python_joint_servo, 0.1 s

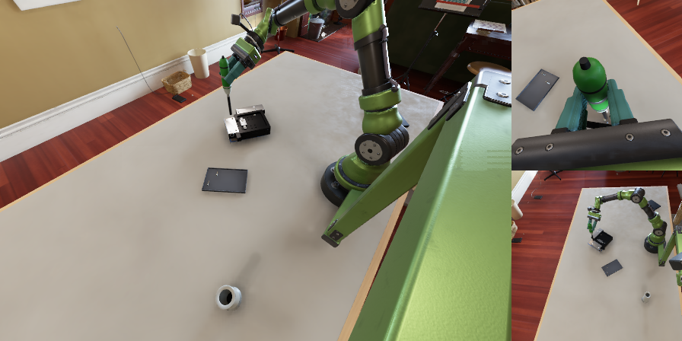R joints 14 32 -4 84 33 90 40, 514 27 224, 26 77 -59, 95 -30 3, 31. Camera 28 444 537, 38 -45 -81, -76 -65 0
arm.servo_j([0.245, 0.563, -0.076, 1.467, 0.583, 1.563, 0.702])
arm.gripper.move(0.031)

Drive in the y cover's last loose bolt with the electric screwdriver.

arm.servo_j([0.242, 0.520, -0.074, 1.544, 0.618, 1.502, 0.659])
arm.gripper.move(0.000)
